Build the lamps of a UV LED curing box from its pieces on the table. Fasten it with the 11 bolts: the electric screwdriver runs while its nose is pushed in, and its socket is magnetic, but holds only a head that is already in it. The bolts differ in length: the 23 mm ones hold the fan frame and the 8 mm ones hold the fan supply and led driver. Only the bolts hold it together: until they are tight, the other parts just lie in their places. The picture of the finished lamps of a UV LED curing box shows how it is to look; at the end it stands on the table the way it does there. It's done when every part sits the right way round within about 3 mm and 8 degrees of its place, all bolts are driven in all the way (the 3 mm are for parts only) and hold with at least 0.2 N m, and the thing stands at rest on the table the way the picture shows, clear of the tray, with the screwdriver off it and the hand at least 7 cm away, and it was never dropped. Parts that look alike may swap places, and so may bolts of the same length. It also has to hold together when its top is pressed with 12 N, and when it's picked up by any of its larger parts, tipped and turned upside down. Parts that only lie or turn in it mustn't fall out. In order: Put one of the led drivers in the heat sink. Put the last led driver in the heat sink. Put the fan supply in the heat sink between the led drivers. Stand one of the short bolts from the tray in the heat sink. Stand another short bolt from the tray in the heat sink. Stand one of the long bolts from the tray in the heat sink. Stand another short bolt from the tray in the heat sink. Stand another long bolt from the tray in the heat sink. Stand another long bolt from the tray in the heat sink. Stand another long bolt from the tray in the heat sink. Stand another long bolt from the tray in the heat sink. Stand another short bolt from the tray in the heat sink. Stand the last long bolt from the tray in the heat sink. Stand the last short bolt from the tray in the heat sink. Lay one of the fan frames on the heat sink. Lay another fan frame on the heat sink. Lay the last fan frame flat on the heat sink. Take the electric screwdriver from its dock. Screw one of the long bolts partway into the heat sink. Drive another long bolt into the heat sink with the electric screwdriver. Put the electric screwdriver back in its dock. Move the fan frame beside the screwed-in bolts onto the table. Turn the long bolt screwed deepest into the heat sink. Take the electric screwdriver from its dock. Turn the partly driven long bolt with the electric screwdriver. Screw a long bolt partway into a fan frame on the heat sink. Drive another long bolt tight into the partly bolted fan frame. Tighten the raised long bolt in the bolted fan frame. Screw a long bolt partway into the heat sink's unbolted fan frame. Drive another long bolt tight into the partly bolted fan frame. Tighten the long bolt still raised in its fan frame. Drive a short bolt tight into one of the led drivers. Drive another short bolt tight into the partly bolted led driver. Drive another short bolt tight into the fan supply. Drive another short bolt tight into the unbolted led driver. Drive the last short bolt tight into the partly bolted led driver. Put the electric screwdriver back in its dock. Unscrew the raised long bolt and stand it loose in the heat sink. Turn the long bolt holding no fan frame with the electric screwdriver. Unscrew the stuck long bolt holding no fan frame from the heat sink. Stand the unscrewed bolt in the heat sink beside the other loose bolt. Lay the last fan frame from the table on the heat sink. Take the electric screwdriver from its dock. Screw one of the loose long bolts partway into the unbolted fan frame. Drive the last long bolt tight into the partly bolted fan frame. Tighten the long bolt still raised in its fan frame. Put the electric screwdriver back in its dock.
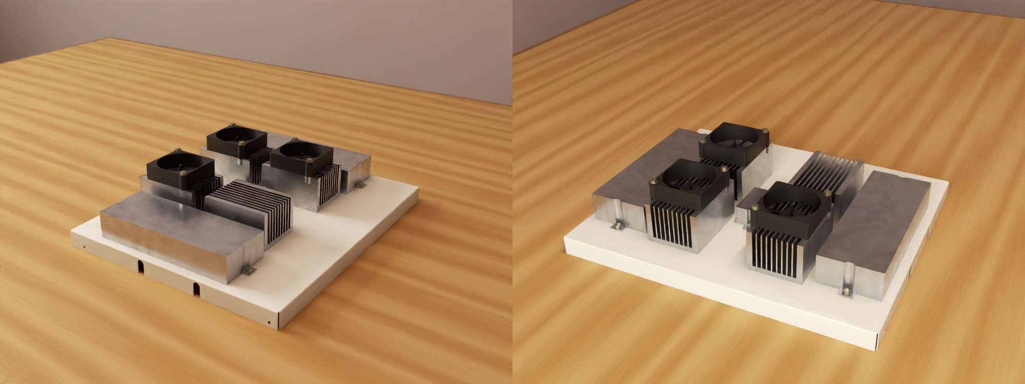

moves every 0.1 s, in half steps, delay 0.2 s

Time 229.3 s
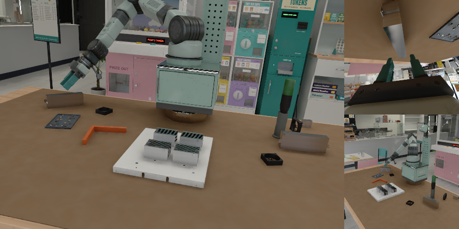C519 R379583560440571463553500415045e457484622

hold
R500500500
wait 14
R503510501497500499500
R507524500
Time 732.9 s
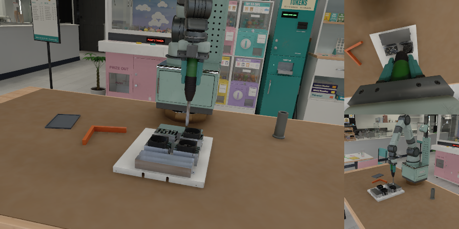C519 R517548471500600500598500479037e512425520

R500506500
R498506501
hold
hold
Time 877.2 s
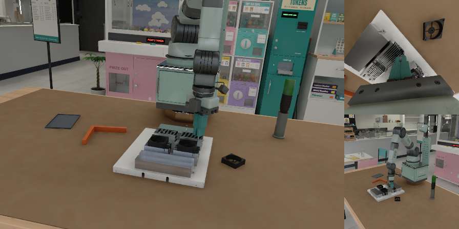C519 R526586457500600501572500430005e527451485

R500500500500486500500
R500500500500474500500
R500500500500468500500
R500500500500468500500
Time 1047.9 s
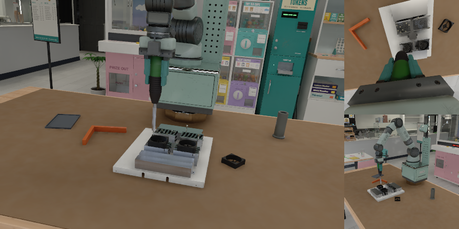C519 R490546451500600500598500479037e495432510

R501508497
R499508498
R500498500
hold
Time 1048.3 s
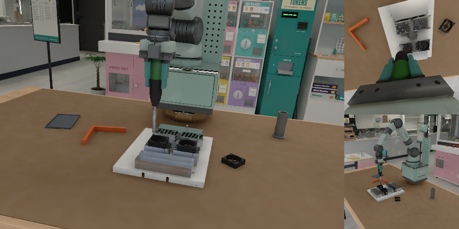C519 R490548450500600501598500479037e494433509

hold
R500498500
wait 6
R499500498
hold
R498500497
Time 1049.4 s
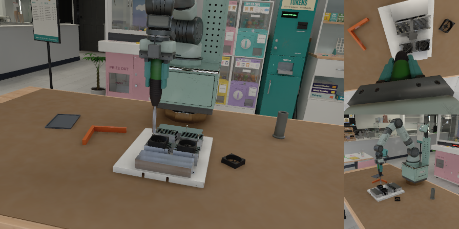C519 R490547450500600500598500479037e494432509

hold
R496500498
hold
hold
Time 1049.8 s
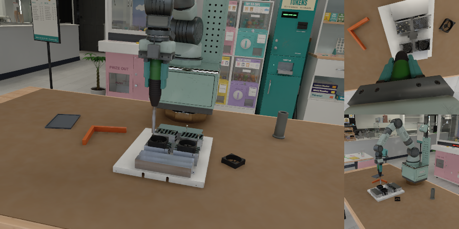C519 R490548450500600500598500479037e494433509

R499498498
hold
R500500500
R501500502
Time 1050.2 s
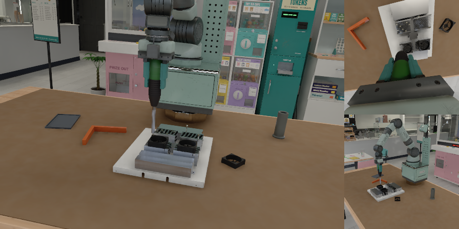C519 R489548450500600500598500479037e494433509

hold
R501500502
hold
hold
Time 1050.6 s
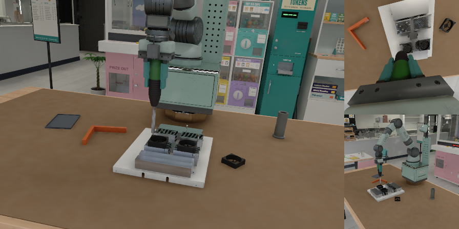C519 R489548450500600500598500479037e494433509

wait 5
Re523498494
hold
R503498501
hold
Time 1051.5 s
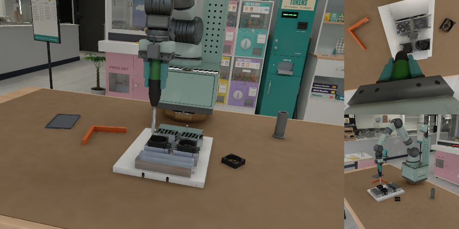C519 R490548450500600500598500479037e497432508

hold
R500500500
hold
hold
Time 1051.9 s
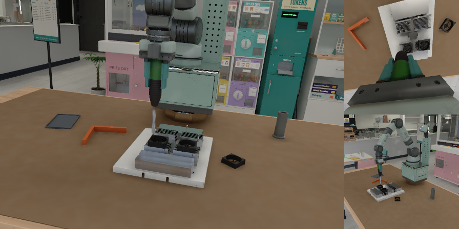C519 R490548450500600500598500479037e497432508

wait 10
R501502502
R501504502
R501506502
R500506500
R500508500
R500508500
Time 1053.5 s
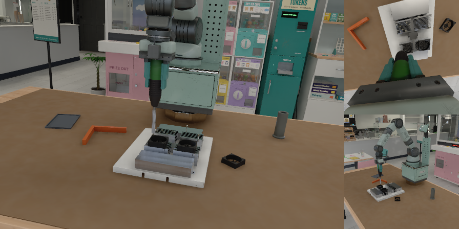C519 R490548450500600500598500479037e497432508

hold
R498508501
R498506501
R500504500
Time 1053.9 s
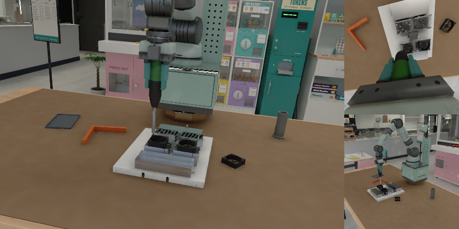C519 R490548450500600500598500479037e497433508

hold
hold
hold
hold
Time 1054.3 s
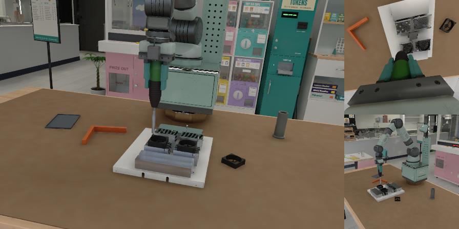C519 R490549450500600500598500479037e497433508

hold
hold
hold
hold
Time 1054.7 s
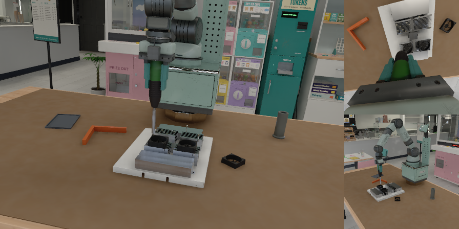C519 R490549450500600500598500479037e497433508

hold
hold
hold
hold
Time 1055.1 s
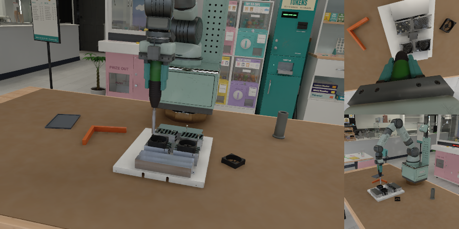C519 R490549450500600500598500479037e497433508

hold
hold
hold
hold
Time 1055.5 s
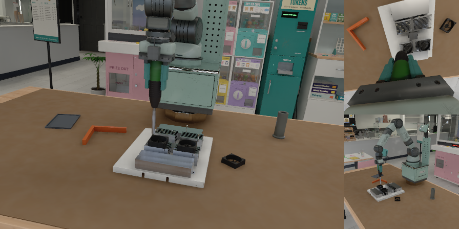C519 R490549450500600500598500479037e497433508

hold
hold
hold
R500492500
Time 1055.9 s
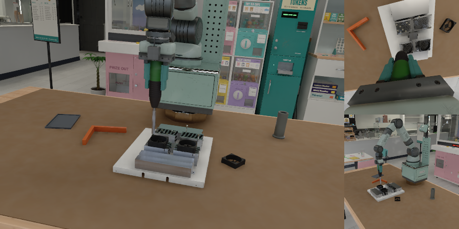C519 R490549450500600500598500479037e497433508

R500474500
R513462513
R531456532
R544468550
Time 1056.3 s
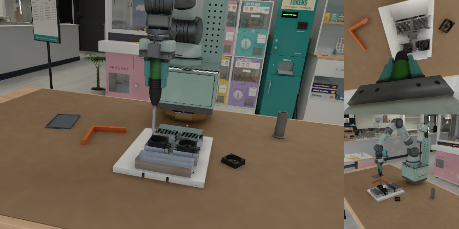C519 R491545451500600500598500479037e498431511

R546482556
R537500547
R524512532
R511514517
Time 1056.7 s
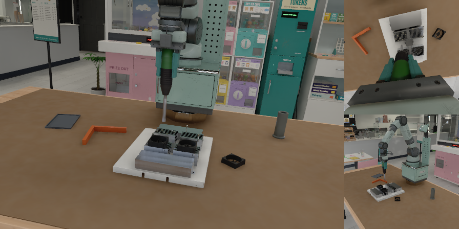C519 R499541461500600500598500479037e504426520

R503510505
R500506500
R500504500
R500504500
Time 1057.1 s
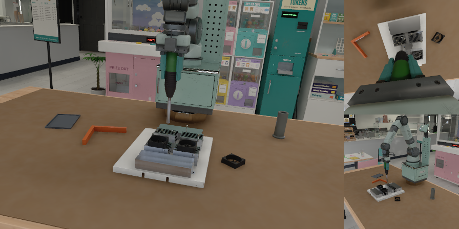C519 R501544463500600500598500479037e504426519

R499504498
hold
R500500500
hold
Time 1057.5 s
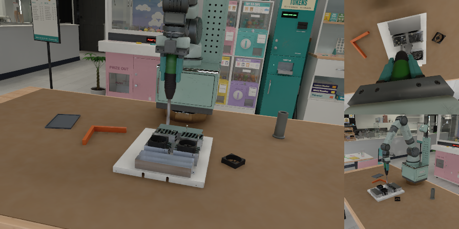C519 R501545463500600500598500479037e503426518

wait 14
R500502500
R499510498
R500516500
R500520500
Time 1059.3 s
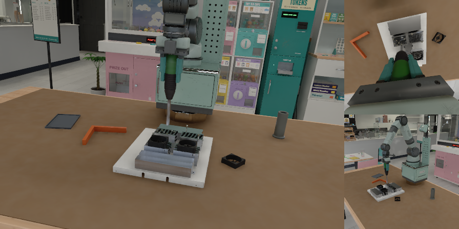C519 R501546463500600500598500479037e503427517

R500520500
R500520500
R501516497
R501510497
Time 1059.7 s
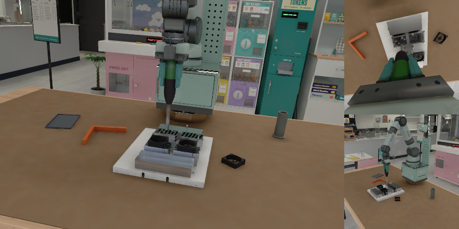C519 R500550463500600500598500479037e503428514

R500506500
R500506500
R500506500
R500510500
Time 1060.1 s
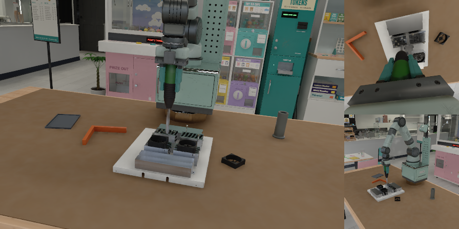C519 R501553463500600500598500479037e502429512

R500510500
R499512503
R499512503
hold
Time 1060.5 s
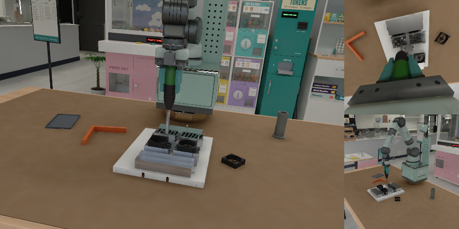C519 R500554463500600500598500479037e502430512

hold
hold
hold
hold
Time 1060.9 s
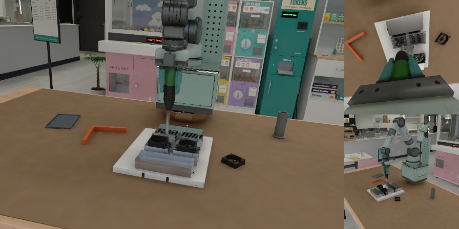C519 R501554463500600500598500479037e502430511

hold
hold
hold
hold
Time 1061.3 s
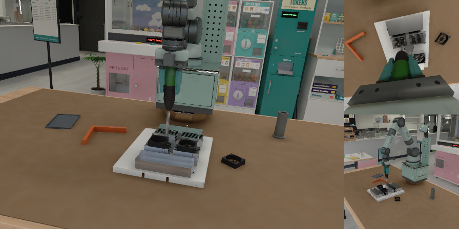C519 R501554463500600500598500479037e502430511

hold
hold
R500504500
R500492500
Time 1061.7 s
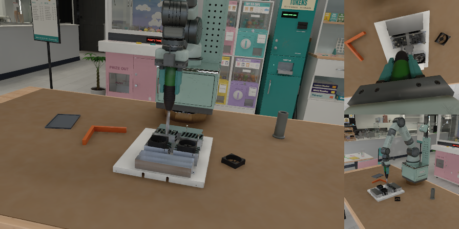C519 R501554463500600500598500479037e502430511

R500476500
R499456498
R499436491
R498434465
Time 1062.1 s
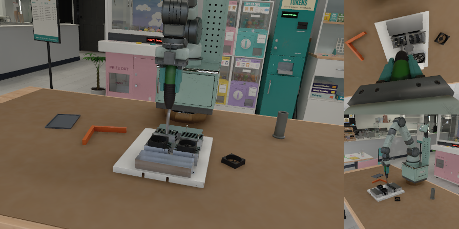C519 R501552463500600500598500479037e503428514

R496446435
R496458416
R494466410
R494480417
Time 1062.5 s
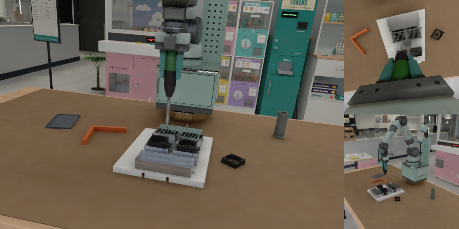C519 R500540454500600500598500479037e503428514

R496492430
R498506451
R498516472
R499518488
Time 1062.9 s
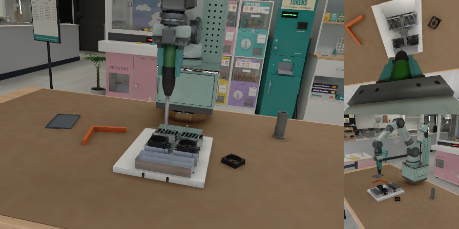C519 R499536438500600500598500479037e502433505

R499510496
R500504500
R500502500
R500504500
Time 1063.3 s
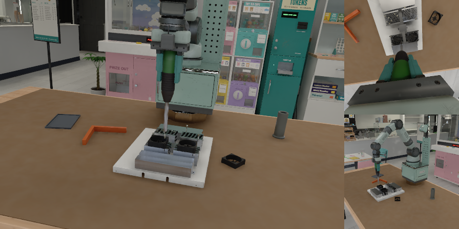C519 R499540436500600500598500479037e501435503

hold
R498502501
hold
hold
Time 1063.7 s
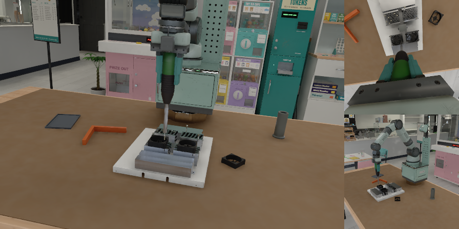C519 R499541436500600500598500479037e501435503

hold
hold
hold
hold
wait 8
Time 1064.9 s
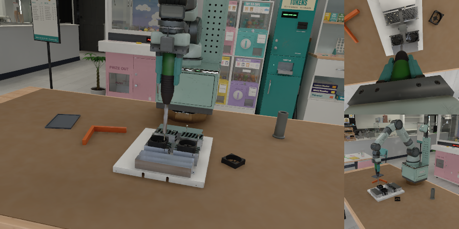C519 R499541436500600500598500479037e501435503

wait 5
R501500502
R504504502
R503506501
R500508500
R500508500
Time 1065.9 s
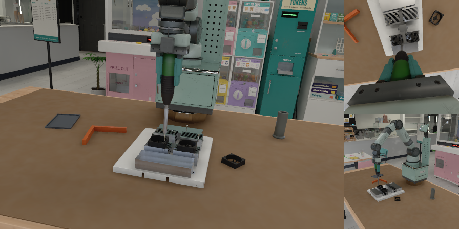C519 R499542436500600500598500479037e501436502

R500508500
R500508500
R500498500
hold
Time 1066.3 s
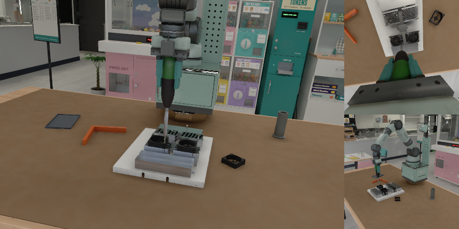C519 R499544436500600500598500479037e501436501

hold
hold
R498498501
hold
